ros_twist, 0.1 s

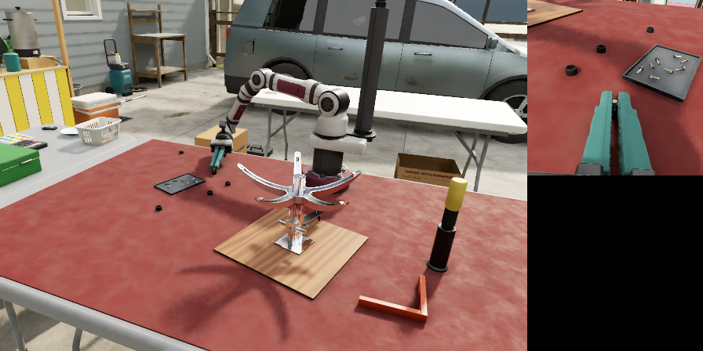R 80 -398 29, 92 22 -32, 21 -98 -4, 6. Camera 1217 218 557, -86 -32 -40, -36 93 3

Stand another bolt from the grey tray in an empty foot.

twist: {linear: {x: 0.003, y: 0.002, z: -0.009}, angular: {x: 0.00, y: 0.00, z: 0.00}}
gripper: {position: 0.000}
